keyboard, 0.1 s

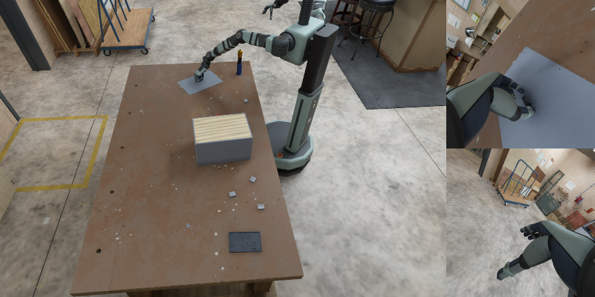R 359 969 2313, -23 97 -1, -55 -13 82, 81, tips 13 -10 103, 18 89 104, 3 89 105, -11 90 102. L -180 1238 1801, 0 100 0, 83 1 56, 21, tips 12 -16 104, 12 -62 105, 5 -37 62, -9 -34 55. Base. Camera 1251, 0 75 67, 100 0 0

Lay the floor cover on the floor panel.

L> x1 index 1 0 1
